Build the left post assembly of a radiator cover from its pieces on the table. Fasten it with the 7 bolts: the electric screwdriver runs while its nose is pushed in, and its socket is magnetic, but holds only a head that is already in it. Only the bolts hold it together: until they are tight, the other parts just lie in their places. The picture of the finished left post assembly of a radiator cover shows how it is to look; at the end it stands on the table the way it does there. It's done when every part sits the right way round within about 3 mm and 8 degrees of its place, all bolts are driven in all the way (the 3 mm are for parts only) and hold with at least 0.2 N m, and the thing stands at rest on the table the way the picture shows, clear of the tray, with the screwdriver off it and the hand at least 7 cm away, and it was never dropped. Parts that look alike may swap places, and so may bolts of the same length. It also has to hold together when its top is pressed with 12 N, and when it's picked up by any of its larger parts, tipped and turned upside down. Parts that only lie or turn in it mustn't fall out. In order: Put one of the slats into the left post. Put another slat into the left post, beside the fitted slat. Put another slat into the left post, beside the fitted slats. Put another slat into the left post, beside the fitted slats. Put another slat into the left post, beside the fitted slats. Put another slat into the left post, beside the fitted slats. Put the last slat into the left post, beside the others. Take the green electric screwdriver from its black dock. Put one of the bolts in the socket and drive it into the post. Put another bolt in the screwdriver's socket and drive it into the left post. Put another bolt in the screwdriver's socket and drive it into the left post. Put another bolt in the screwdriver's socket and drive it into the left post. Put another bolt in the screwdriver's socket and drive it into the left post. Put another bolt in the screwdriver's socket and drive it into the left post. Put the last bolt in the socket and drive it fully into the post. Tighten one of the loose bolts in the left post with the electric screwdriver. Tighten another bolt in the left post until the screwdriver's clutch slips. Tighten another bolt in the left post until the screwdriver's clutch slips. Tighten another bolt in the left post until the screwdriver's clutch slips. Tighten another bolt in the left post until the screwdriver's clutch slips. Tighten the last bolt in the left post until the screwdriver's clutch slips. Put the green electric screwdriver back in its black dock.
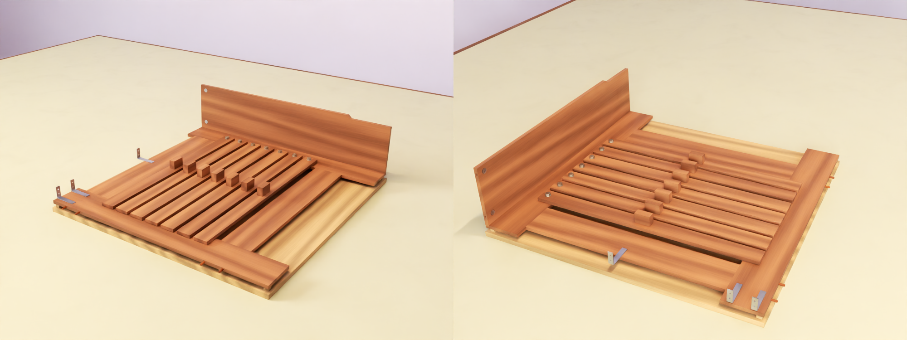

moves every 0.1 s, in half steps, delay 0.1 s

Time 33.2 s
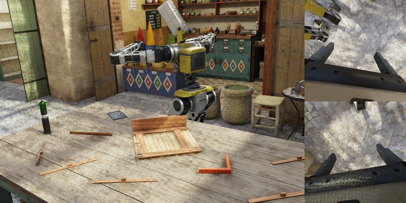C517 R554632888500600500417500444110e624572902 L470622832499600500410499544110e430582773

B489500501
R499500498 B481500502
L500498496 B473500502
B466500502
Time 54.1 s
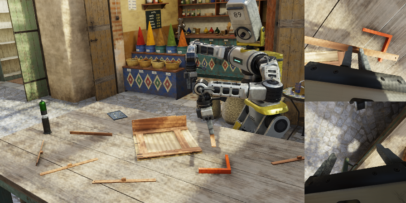C517 R556632710500600500517499401110e572573781 L560639562520598496489498401017e619590547

L526488597501484499500
L526490597503484500500
L525490601503484500500e475500509
L525488601501484499500e468488511
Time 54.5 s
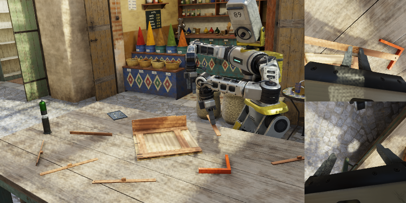C517 R556632710500600500517500401110e572573781 L566636584520598499501499400017e617592548

L523490594501484499500
L522492584501486499500
L517494569501488501500
L512494551501492501500e476492510
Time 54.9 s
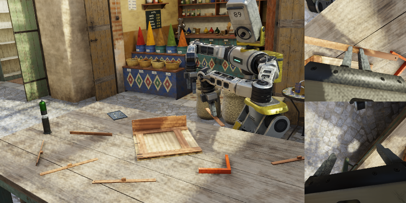C517 R556632710500600500517500401110e572572781 L571634604521598501512499401017e609592552

L508498524
hold
L500500500
hold
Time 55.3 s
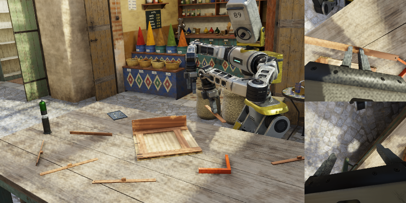C517 R556632710500600500517499401110e572573781 L573634611520598503516500401017e606591553

hold
hold
R502500504 L499500501 B500500492
R506500514500504500500 L490500510500504500500 B500500477
R512500528500510500500 L481500523499508499500 B500500460
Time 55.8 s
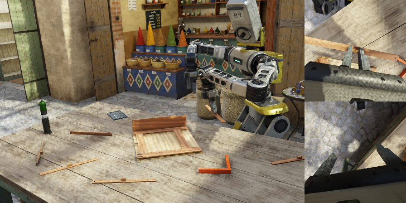C517 R556632711500600500516500401110e573573782 L572634612520598503515500401017e605591553

R518500537500512500500 L476500532499512499500 B500500447
R519500534500512500500 L477498533500512500500 B500500440
R516500525500508500500 L485498526500508503500 B500500439
R509500511500504500500 L494500513 B500500445
